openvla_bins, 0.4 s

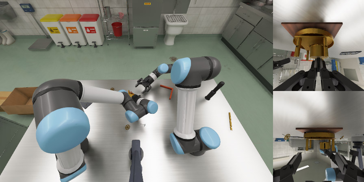R 26 -17 974, -74 67 -7, 62 63 -47, 85. L -45 67 884, -51 -12 85, -76 52 -39, 5. Camera 856, 0 -60 -80

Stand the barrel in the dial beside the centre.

128 128 128 128 128 128 254 128 129 129 128 128 128 1
